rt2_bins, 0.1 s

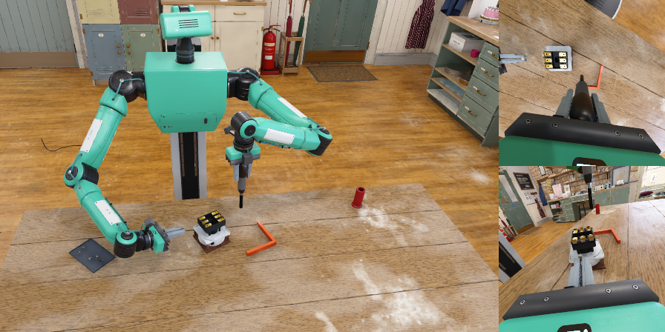R 569 -55 107, -43 87 -24, 90 44 -1, 3. L 518 172 308, 0 1 -100, -28 96 1, 35. Base. Camera 1636 -33 1166, -80 16 -58, 16 99 5

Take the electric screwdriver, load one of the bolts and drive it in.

0 128 128 128 128 128 128 254 133 110 129 128 128 122 197 128 128 128
